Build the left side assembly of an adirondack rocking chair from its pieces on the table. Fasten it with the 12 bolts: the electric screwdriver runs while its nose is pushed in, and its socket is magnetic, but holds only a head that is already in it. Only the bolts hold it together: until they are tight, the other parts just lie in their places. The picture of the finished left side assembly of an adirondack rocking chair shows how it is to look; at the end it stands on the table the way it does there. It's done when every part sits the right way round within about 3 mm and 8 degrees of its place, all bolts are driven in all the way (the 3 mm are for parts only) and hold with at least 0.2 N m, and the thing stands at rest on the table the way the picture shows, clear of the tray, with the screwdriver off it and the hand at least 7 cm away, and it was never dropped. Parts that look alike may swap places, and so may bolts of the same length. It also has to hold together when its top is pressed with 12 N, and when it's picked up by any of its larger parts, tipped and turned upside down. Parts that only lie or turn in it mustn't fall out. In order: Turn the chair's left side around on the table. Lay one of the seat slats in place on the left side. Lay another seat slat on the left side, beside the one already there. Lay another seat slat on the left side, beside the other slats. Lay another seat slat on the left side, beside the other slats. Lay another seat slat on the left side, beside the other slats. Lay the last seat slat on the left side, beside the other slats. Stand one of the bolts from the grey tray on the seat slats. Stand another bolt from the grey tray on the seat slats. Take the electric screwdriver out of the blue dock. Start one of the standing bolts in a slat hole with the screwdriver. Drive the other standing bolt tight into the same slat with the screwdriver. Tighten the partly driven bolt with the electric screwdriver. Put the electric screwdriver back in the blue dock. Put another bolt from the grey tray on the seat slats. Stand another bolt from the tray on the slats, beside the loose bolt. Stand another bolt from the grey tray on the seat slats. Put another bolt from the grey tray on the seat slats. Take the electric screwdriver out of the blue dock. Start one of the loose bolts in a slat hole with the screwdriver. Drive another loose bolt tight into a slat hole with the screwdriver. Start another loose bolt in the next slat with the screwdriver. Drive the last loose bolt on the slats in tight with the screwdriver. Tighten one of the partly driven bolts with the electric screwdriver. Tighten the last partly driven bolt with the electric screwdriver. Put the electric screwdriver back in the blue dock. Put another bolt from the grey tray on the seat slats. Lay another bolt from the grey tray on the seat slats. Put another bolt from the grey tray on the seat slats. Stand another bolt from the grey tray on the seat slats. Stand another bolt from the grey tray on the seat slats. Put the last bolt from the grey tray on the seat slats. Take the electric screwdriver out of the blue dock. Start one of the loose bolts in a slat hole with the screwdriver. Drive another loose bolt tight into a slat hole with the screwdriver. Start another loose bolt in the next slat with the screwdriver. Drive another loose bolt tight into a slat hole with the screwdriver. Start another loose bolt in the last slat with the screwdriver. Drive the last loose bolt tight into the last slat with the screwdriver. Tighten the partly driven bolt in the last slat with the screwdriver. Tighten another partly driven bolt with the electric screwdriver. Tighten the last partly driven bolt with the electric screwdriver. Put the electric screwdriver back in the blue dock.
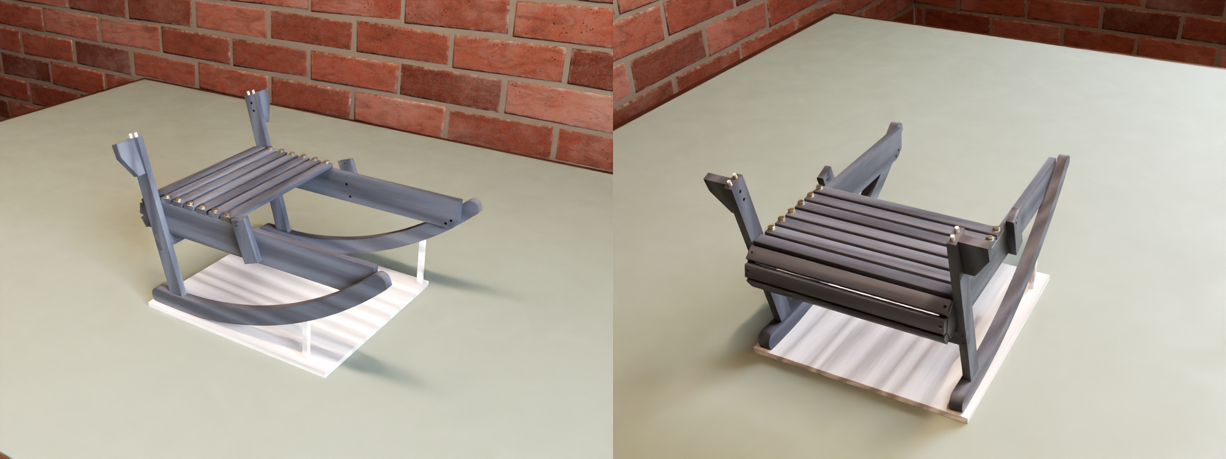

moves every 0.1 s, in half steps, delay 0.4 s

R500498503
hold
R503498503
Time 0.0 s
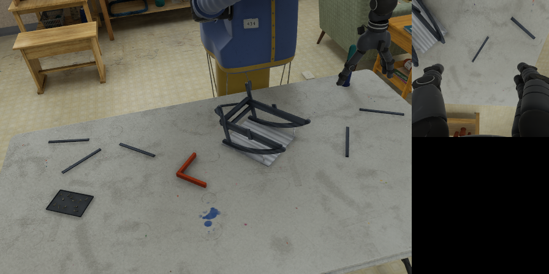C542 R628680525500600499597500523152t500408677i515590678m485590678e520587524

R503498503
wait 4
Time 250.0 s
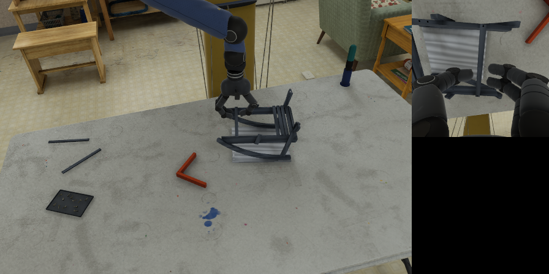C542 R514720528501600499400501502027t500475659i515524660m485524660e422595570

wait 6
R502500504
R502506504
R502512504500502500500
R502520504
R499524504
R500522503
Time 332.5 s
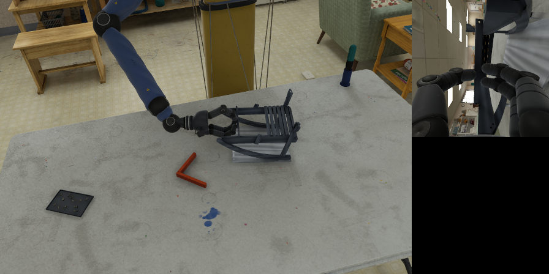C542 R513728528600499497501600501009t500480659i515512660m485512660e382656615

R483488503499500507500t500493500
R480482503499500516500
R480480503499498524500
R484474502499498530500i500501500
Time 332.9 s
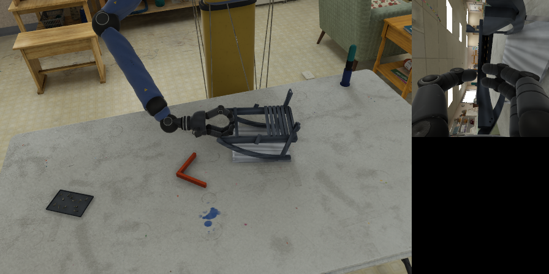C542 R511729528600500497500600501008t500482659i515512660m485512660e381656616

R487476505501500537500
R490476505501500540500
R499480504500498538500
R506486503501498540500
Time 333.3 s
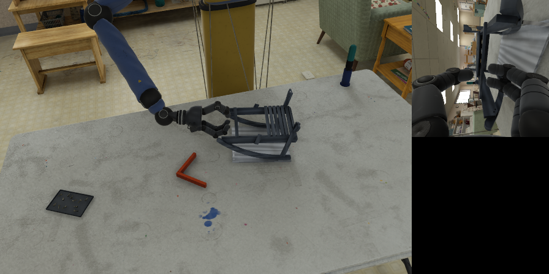C542 R507726528599510497490599500026t500475659i515523660m485523660e375646615

R510490501500498541500
R513488501500498541500
R514488502501498540500
R514490502500498541500
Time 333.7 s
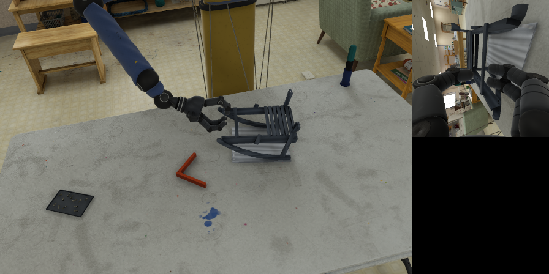C542 R505723528592539497461592502026t500475659i515524660m485523660e370630612

R514492502500498541500
R516490501501498540500e547458448
R516490501501500540500
R517492502500500541500
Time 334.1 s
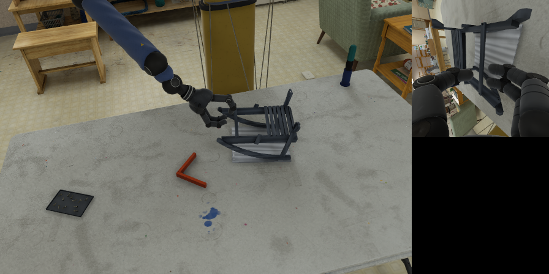C542 R507722528577564497436577502026t500475659i515524660m485523660e372620605

R517492502500498541500
R517494502501498540500
R517492502501500540500
R517494502500500541500
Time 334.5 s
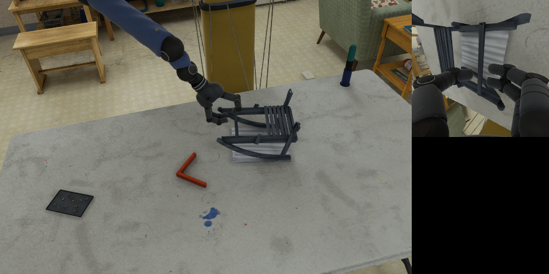C542 R509721528556583498417556503026t500475659i515524660m485523660e380611596

R518494501500500541500
R517496502500500538500
R514496502501500534500
R511496503501500525500
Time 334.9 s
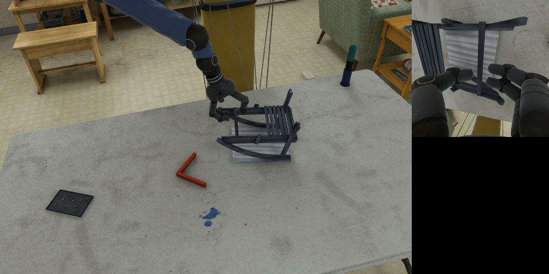C542 R511721528531595498405531502026t500475659i515524660m485523660e395604584

R510496504500500517500
hold
hold
R503498503500500503500
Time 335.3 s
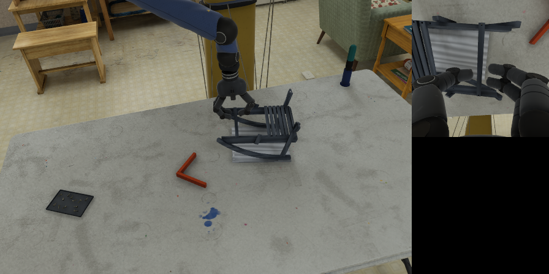C542 R513720528506600499400506502026t500475659i515524660m485523660e414598573

hold
hold
hold
hold
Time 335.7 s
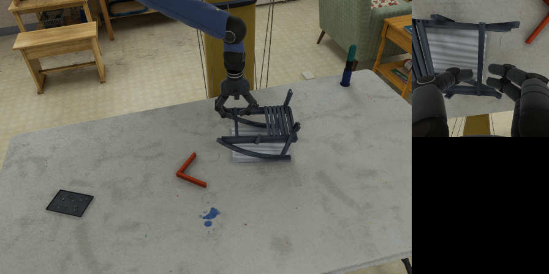C542 R513720528501600499400501502026t500475659i515524660m485523660e421597570

hold
hold
hold
hold
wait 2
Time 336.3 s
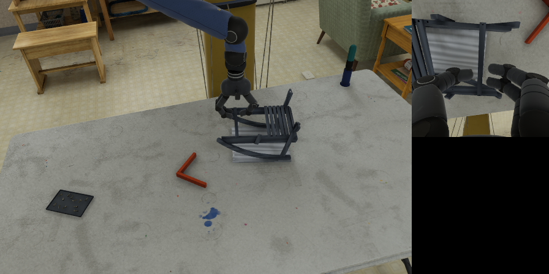C542 R514720528500600499400500502026t500475659i515524660m485523660e422597570

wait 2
R500500503
R500506503
R500514500500498500500
R499522499e503510500
R499524499500498497500
R500520500
R501514501
R502508504
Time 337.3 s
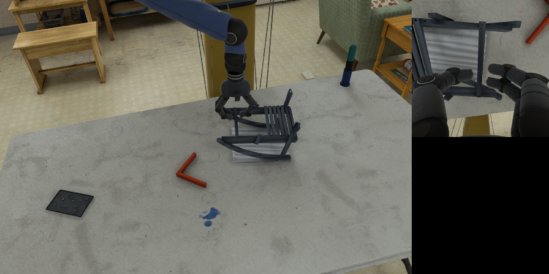C542 R513722528500600499400500502026t500475659i515524660m485523660e422598570

R502504504
hold
hold
Rt500506500i500495500m500495500
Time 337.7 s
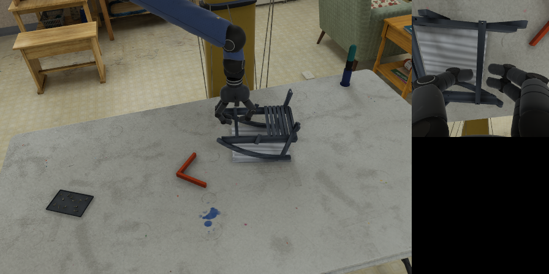C542 R513727527501600499400501501026t500475659i515524660m485523660e422600570

hold
Ri500495500
Rt500503500i500495500m500495500
Rt500502500i500495500
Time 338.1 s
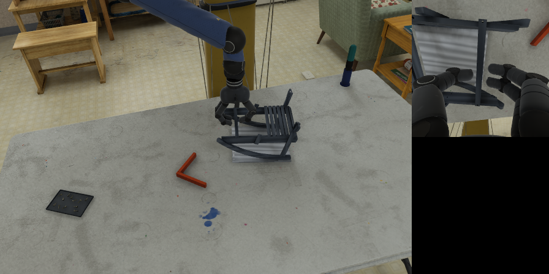C542 R513728527501600499400501501026t500475659i515524660m485523660e422601570

Rt500503500i500495500m500495500
Rt500504500i500495500m500495500
Rt500504500i500495500m500495500
Rt500499500i500499500m500500501
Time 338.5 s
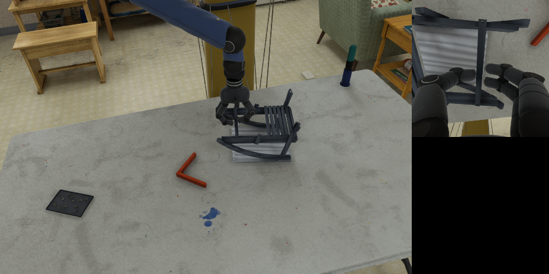C542 R513728527501600499400501501015t500481659i515518660m485518660e422601570

Rt500501499i500499499m500499499
Rt500502497i500498498m500498498
Rt500503498
Rt500503499i500497499m500497499
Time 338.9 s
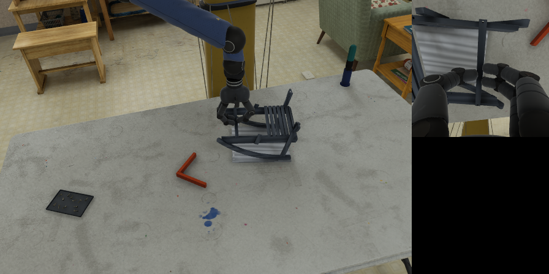C542 R513728527501600499400501501007t500484659i515513661m485513660e422601570

hold
Rt500503499
Rt500504499
Rt500504498i500497499m500497499
Rt500505498i500496498m500496498
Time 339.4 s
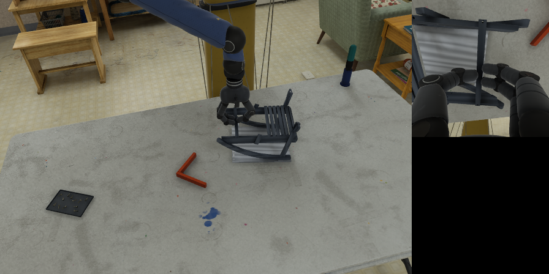C542 R513728527501600499400501500006t500484658i515512660m485512660e422601570

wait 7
R500496503
R502490504
R503482503500500497500
R510472501500500494500
R521468504500500492500
R538466503501502487500
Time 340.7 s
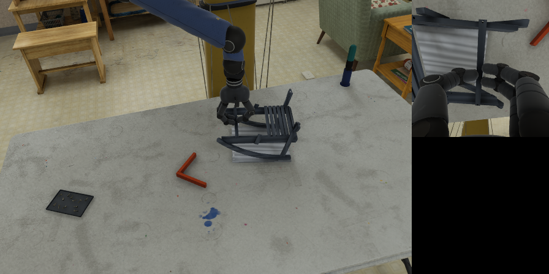C542 R513728527501600499400501500006t500484659i515512660m485512660e422600570

R557470504501502484500
R571480504499502480500
R578496505501502479500
R571508504501500479500
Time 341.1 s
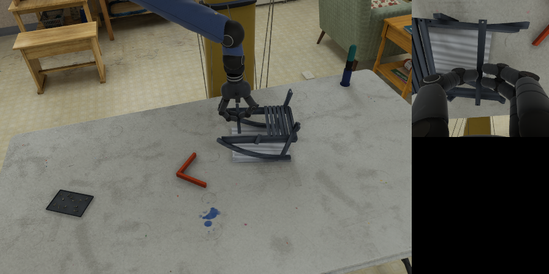C542 R515723527505600499400505500005t500484659i515512660m485512660e420599571

R555514503500500483500
R537514505498502487500
R521512504498502490500
R509508503
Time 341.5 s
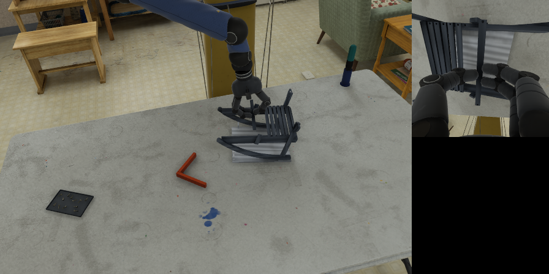C542 R530720528518598500402518502005t500484659i515512660m485512660e421602571

R503504503500500497500
hold
hold
hold
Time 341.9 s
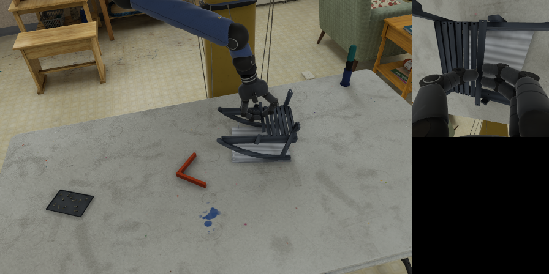C542 R539723528528596499404528503005t500484659i515512660m485512660e422607571

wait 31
R503500500
R504504501499500501500
R507508501
R509510503499502501500
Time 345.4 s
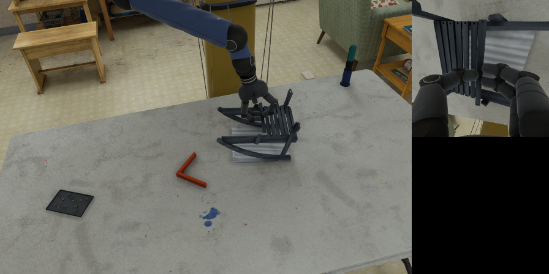C542 R539724528529596499404529503005t500484659i515512660m485512660e421608571

R506508503
R502506504
hold
R502500504
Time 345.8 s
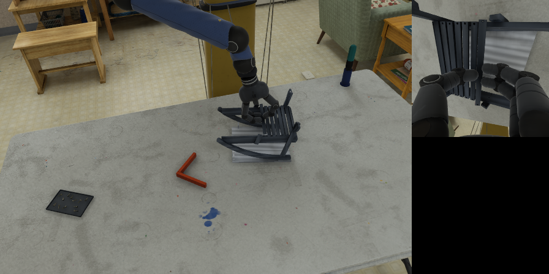C542 R540725527528596499404528502005t500484659i515512660m485512660e422608571

hold
hold
hold
hold
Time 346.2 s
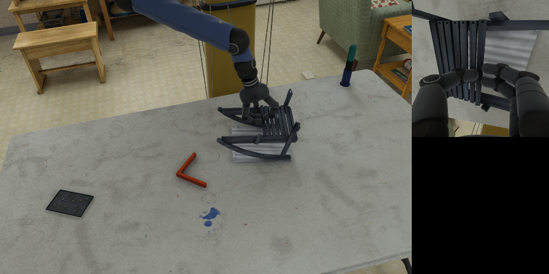C542 R540727527528596498404528503005t500484659i515512660m485512660e423609571

hold
Ri500497499
Rt500502499i500498499m500498499
Rt500499500i500501500m500501500
Rt500498500i500502500m500502500
Rt500497500i500503500m500503500
Rt500499500i500503500m500503500
hold
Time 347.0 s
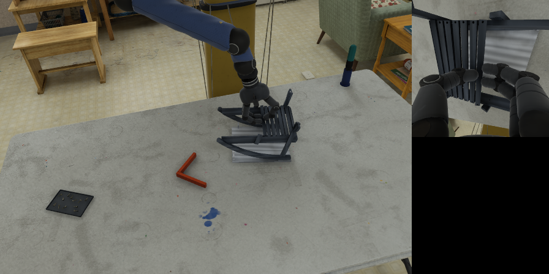C542 R540727527528596498404528503005t500484659i515512660m485512660e423610571

hold
Ri500501500
hold
hold
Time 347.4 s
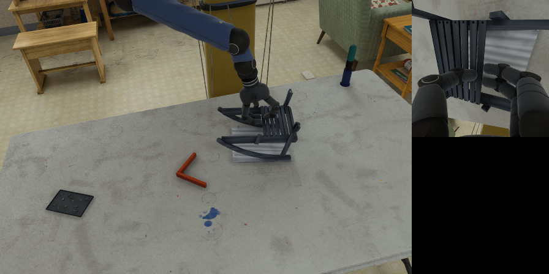C542 R540727527528596498404528503011t500482659i515515660m485515660e423610571

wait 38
R500498503500500494500
R499498501500498486500
R497500503499498480500
R497500500501498476500e447522524
R500500500499500480500
R501500501
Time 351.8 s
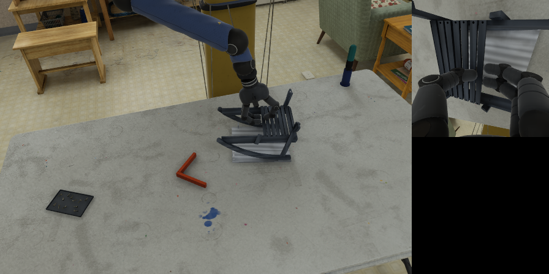C542 R540727527531595498405531503011t500482659i515516660m485516660e422610571

R501500501
R501500501
R499500501
hold
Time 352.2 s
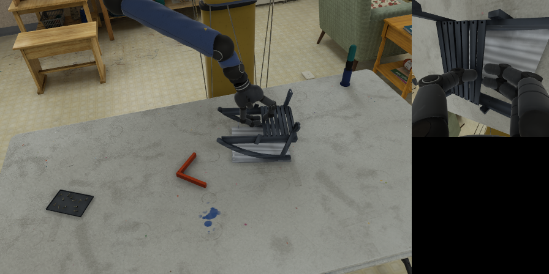C542 R540728527543590498410543502011t500482659i515516660m485516660e413614576

R500494503
R502492504
R503492503
R503494503
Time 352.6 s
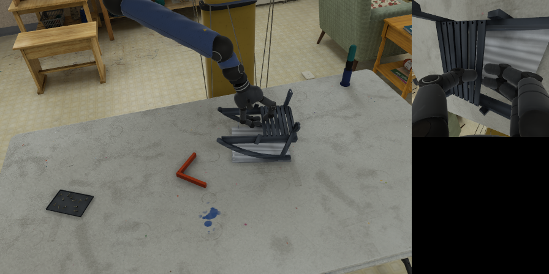C542 R540728527544590498410544502011t500482659i515516660m485516660e412614576

R501494501
hold
hold
hold
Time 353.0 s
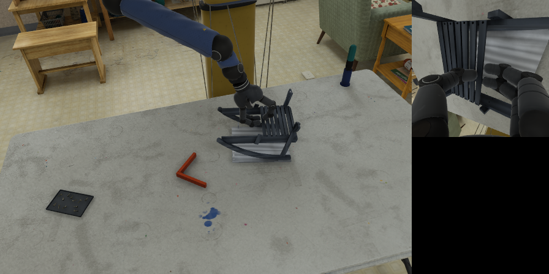C542 R540727527544590498410544502011t500482659i515516660m485516660e411614576

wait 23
R503496503500500506500
R503496503500500514500
R507496501500498517500
R509498503500498517500
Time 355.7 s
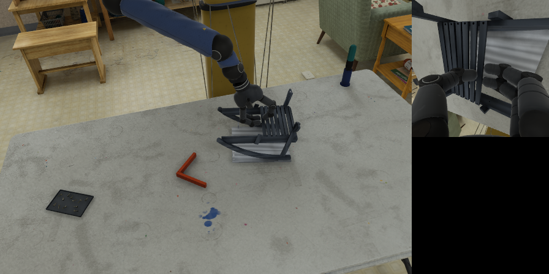C542 R540727527544590498410544502011t500482659i515516660m485516660e411614576

R509498503500500514500
hold
hold
R500496503
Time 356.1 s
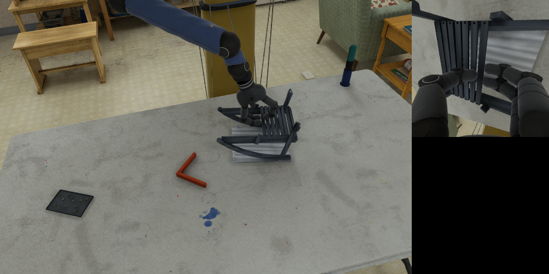C542 R540727527536593499407536502011t500482659i515516660m485516660e417612574

hold
hold
hold
hold
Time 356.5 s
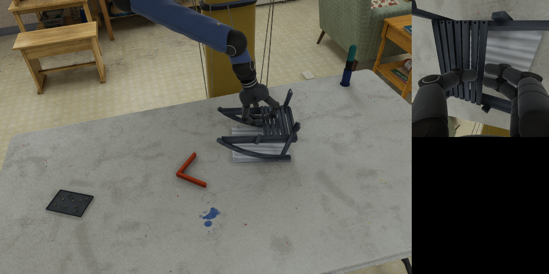C542 R541727527531595499405532502011t500482659i515516660m485516660e421610572

hold
hold
hold
hold
hold
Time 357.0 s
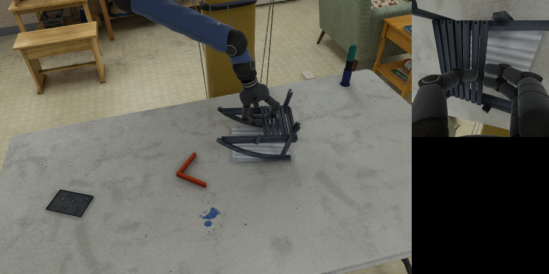C542 R541727527531595499405531502011t500482659i515516660m485516660e422610571

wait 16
R500494503
R500494503498500496500
R497496503498500487500
R493500502499502480500
R494502500500502483500
R499502501500500489500
R503502503
R501500501500500497500
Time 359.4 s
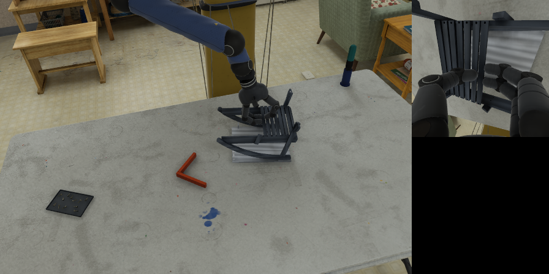C542 R541727527535594498406535502011t500482659i515516660m485516660e418611573

R500498503
hold
R500494503
R501492501
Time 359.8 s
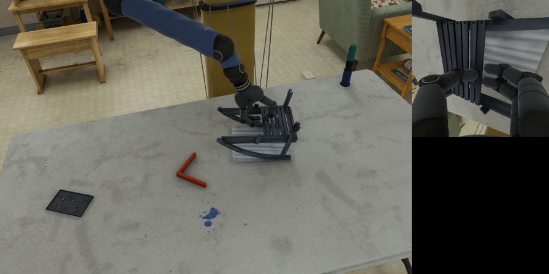C542 R540728527543590498410543502011t500482659i515516660m485516660e413614576

R503492503
R503492503
hold
hold
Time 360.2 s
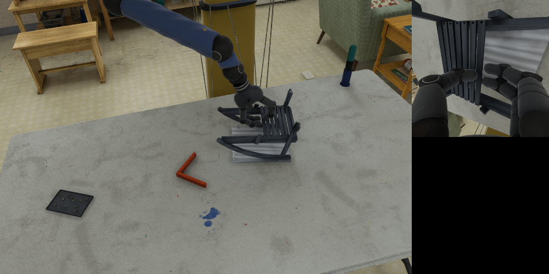C542 R540728527544590498410544502011t500482659i515516660m485516660e412615576

hold
hold
hold
hold
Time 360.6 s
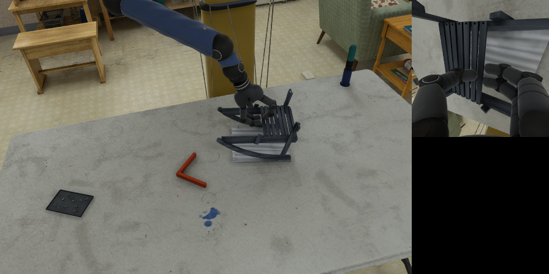C542 R540727527544590498410544502011t500482659i515516660m485516660e412614576

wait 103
R500496503
R497492503
R496488502
R494482503
R493474504
R492468503
R494470503
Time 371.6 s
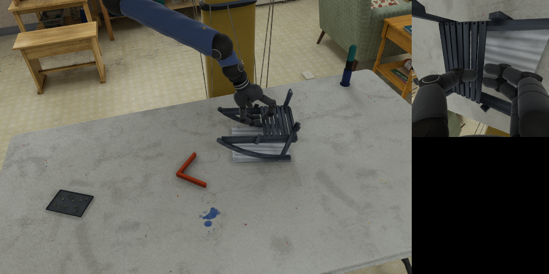C542 R540726527544590498410544502011t500482659i515516660m485516660e411614576

R496474502
R499478501
R500482503
hold
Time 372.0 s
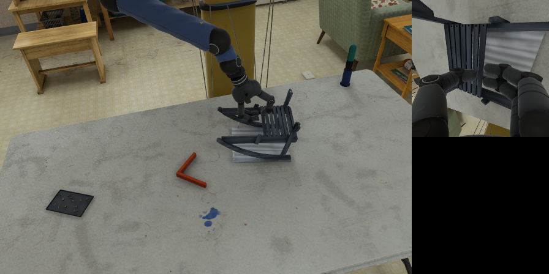C542 R538721527544590498410544502011t500482659i515516660m485516660e409611577

hold
R501496501
hold
hold
